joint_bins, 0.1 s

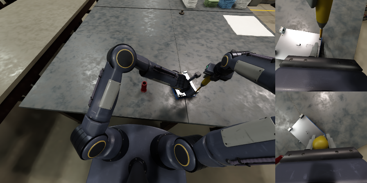R joints -15 8 -30 107 -29 38 25, 466 -379 211, 38 -18 -91, -41 -91 0, 34. L joints -32 65 26 85 -80 16 42, 430 -314 115, 27 -67 -69, -93 -37 0, 20. Torso joints 453. Base. Camera 40 6 691, 51 6 -86, 11 -99 0

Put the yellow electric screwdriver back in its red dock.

125 124 131 124 128 137 125 1 125 117 122 143 121 127 146 47 128 128 128 128
